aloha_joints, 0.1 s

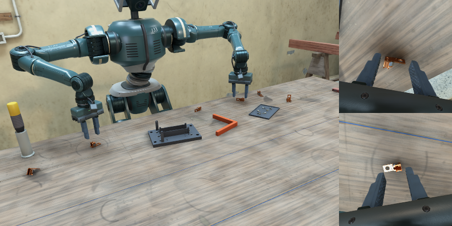R joints 91 74 -106 115 -96 76 19, 386 -341 60, 0 0 -100, 39 -92 0, 36. L joints 52 90 -72 117 -102 78 -24, 315 439 39, -6 8 -99, -79 -61 0, 51. Torso joints 330. Base. Camera 1364 -434 529, -84 37 -40, 43 90 -6
[0.908, 1.578, -1.252, 2.046, -1.776, 1.358, -0.411, 0.46, 1.596, 1.285, -1.857, 2.005, -1.679, 1.327, 0.333, 0.33, 0.330, 0.000, 0.000, 0.000]

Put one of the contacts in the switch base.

[0.886, 1.562, -1.268, 2.032, -1.807, 1.329, -0.405, 0.46, 1.596, 1.285, -1.857, 2.005, -1.679, 1.327, 0.333, 0.33, 0.330, 0.000, 0.000, 0.000]
